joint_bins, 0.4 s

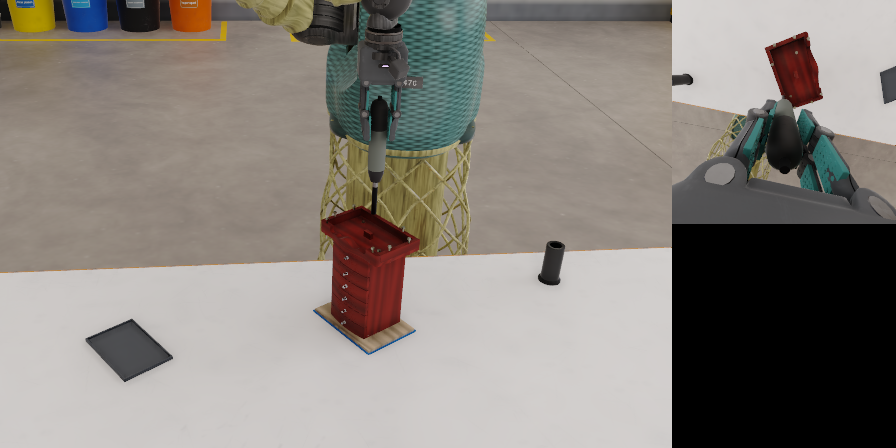R joints 123 39 71 118 -67 -81 68, 606 -73 382, 1 0 -100, 10 -100 0, 30. Torso joints 663. Base. Camera 1823 -93 854, -87 -4 -49, -6 100 3

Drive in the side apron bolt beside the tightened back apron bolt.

127 129 132 127 129 124 128 0 129 128 128 128
